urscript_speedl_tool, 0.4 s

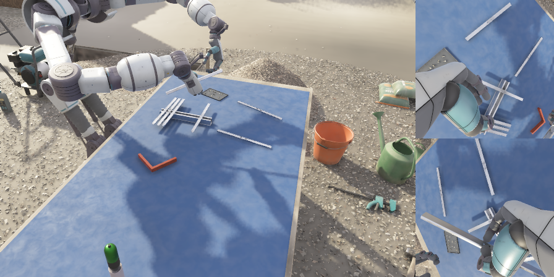R -51 706 1435, 0 34 94, 36 88 -31, 1, tips 24 41 133, 27 71 136, 9 56 79. L 10 719 1670, -55 34 -76, -48 -88 -4, 34, tips 21 -31 153, 33 -85 155, 9 -85 154. Base. Camera 968, 1 59 81, 100 -2 0

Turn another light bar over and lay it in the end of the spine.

speedl(in_tool([0.076, 0.029, 0.130, 0.46, 0.66, 0.60]), a=5) # right
rq_move(254) # right
set_thumb([0.000, 0.000, 0.000]) # right
set_index([0.000, 0.000, 0.000]) # right
set_middle([0.000, 0.000, 0.000]) # right
speedl(in_tool([0.079, -0.033, 0.067, -0.46, 0.64, -0.62]), a=5) # left
rq_move(183) # left
set_thumb([0.000, 0.000, 0.000]) # left
set_index([0.000, 0.000, 0.000]) # left
set_middle([0.000, 0.000, 0.000]) # left
set_base([0.000, 0.000, 0.000])
